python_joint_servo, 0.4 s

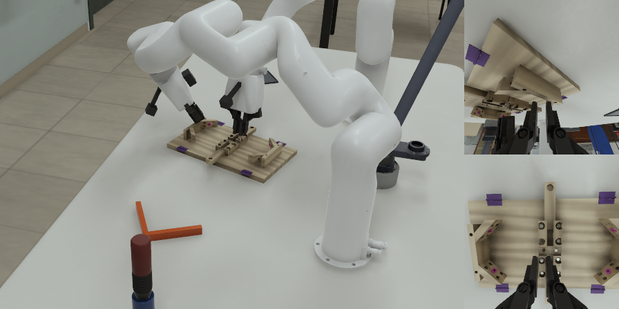R joints -3 5 43 144 8 24 -38, 380 -37 77, 4 19 -98, 94 -33 -2, 11. L joints 24 51 11 69 20 79 52, 517 -64 81, -49 -25 -84, 45 -89 0, 13. Camera 65 1464 896, 19 -84 -51, -97 -24 4
right.servo_j([-0.050, 0.093, 0.755, 2.511, 0.146, 0.411, -0.667])
right.gripper.move(0.011)
left.servo_j([0.413, 0.885, 0.192, 1.209, 0.343, 1.383, 0.901])
left.gripper.move(0.013)

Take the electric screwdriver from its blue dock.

right.servo_j([-0.050, -0.007, 0.781, 2.515, 0.242, 0.472, -0.677])
left.servo_j([0.371, 0.733, 0.173, 1.391, 0.338, 1.354, 0.868])
left.gripper.move(0.052)
